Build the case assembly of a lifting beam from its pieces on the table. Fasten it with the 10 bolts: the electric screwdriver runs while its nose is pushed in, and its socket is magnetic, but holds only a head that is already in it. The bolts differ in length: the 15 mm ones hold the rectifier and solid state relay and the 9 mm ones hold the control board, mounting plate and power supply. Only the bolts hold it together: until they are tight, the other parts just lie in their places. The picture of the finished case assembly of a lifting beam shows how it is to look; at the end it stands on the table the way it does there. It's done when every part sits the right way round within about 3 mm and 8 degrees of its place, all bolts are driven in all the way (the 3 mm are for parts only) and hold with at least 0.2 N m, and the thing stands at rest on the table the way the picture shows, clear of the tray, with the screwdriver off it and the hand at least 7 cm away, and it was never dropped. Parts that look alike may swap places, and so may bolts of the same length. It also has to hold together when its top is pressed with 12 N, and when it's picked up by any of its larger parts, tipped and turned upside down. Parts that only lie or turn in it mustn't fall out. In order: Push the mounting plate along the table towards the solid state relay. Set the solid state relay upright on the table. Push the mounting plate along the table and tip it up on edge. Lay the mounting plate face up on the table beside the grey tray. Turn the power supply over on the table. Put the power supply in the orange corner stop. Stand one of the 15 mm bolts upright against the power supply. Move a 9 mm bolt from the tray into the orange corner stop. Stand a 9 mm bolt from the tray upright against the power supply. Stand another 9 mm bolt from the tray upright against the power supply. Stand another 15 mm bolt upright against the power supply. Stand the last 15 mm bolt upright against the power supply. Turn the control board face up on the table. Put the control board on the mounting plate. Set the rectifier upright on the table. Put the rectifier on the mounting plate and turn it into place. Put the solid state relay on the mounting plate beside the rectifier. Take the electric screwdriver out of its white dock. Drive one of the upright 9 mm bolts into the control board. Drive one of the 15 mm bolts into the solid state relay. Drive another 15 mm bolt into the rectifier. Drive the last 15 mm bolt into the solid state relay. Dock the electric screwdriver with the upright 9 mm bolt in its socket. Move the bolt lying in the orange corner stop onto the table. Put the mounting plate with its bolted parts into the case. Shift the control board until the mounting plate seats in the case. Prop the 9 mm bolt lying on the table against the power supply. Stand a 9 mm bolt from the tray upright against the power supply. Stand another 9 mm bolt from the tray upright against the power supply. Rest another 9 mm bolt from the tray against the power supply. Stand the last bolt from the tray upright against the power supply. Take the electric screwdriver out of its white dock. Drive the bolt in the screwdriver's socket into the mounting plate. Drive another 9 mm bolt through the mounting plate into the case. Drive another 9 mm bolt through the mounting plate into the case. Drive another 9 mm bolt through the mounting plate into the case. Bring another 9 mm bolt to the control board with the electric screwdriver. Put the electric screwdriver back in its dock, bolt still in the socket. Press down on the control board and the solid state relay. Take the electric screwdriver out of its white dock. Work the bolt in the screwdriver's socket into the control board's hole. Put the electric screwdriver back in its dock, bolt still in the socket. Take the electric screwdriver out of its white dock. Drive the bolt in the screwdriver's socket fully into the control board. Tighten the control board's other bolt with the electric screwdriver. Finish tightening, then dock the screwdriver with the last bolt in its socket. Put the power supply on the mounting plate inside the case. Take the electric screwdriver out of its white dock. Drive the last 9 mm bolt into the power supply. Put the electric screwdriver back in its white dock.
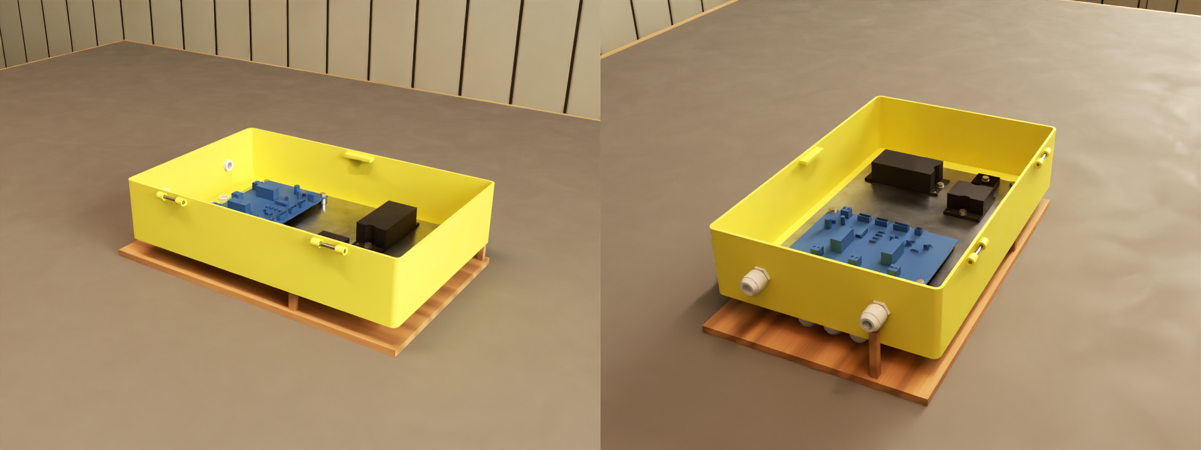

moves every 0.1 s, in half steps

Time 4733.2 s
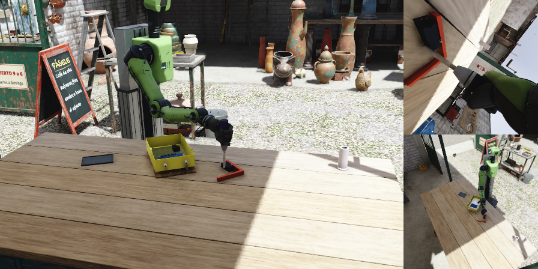C521 R521663652506512401598516508000t536565602i520536571m506535570r491531566e444656750

R507500506501498502500
R507498506
hold
R504496503502500499500
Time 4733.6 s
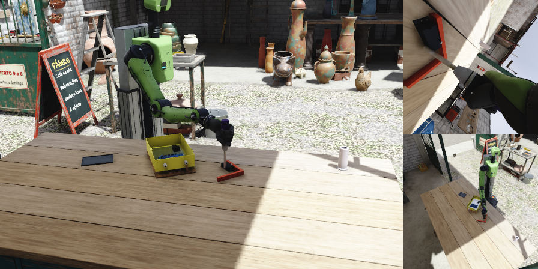C521 R522664653507512401598517509000t536565602i520536571m505535570r491531566e445656751

R501496502
R496496500
R493492499502502499500
R495486498
